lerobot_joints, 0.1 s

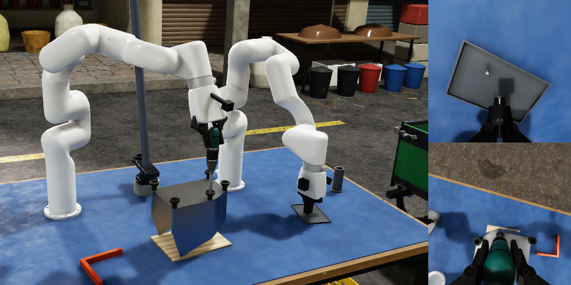R joints 33 0 12 100 -11 61 -147, 477 40 377, 36 12 -92, 28 -96 -1, 34. L joints -29 3 5 150 0 27 81, 398 477 39, 0 0 -100, 97 26 0, 2. Camera 1766 -600 882, -84 42 -34, 43 90 5
{"right_j1.pos": 33.4, "right_j2.pos": -0.3, "right_j3.pos": 11.8, "right_j4.pos": 99.9, "right_j5.pos": -11.4, "right_j6.pos": 61.0, "right_j7.pos": -147.3, "right_grip.pos": 38, "left_j1.pos": -28.7, "left_j2.pos": 3.5, "left_j3.pos": 5.0, "left_j4.pos": 149.9, "left_j5.pos": -0.3, "left_j6.pos": 26.6, "left_j7.pos": 81.4, "left_grip.pos": 2}

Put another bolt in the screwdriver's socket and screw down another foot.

{"right_j1.pos": 33.4, "right_j2.pos": -0.4, "right_j3.pos": 11.9, "right_j4.pos": 100.0, "right_j5.pos": -11.6, "right_j6.pos": 60.9, "right_j7.pos": -147.2, "right_grip.pos": 0, "left_j1.pos": -29.5, "left_j2.pos": -2.2, "left_j3.pos": 5.1, "left_j4.pos": 148.9, "left_j5.pos": 5.3, "left_j6.pos": 33.6, "left_j7.pos": 67.0, "left_grip.pos": 0}
